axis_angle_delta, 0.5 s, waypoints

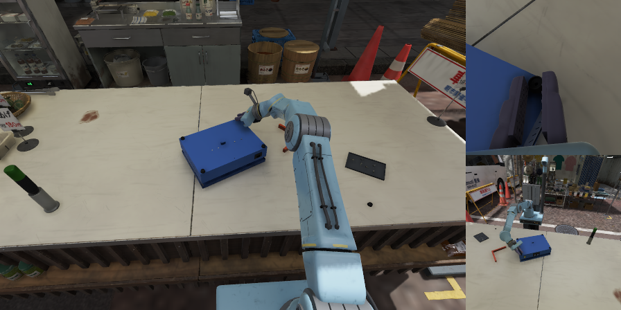R 841 103 104, 42 74 -53, 87 -49 1, 16. Base. Camera 21 180 704, 69 -4 -72, -6 -100 0

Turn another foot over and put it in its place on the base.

position: 0.0 0.0 -0.6; rotation: -0.93 -0.36 -0.10 0.2; gripper: 1.1
base: 0.0 0.0 0.0
